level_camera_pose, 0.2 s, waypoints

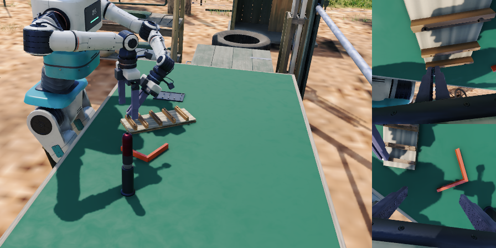R -178 671 1360, 0 100 0, 46 0 -89, 128. L -196 787 1556, -55 78 -28, 46 0 -89, 6. Base. Camera 1598, 3 47 88, 100 -6 0
R455668590500600500546500411128 L451697639445578472546500411006 B500500500

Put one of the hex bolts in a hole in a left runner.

R455668590501600501547500412128 L451697639445579472546500411000 B500500499
